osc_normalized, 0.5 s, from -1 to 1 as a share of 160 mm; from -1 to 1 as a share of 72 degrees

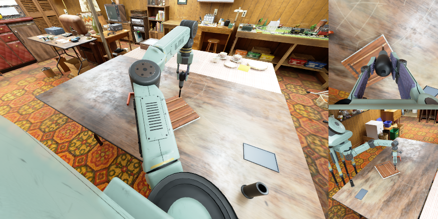R 826 231 972, 0 0 -100, 42 -91 0, 36. Base. Head 28 47. Camera 226 38 1337, 60 32 -73, 47 -88 0

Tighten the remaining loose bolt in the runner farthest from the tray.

[0.052, 0.033, -0.025, 0.000, 0.000, 0.000, 1.00, 0.000, 0.000, 0.000, 0.000, 0.000]
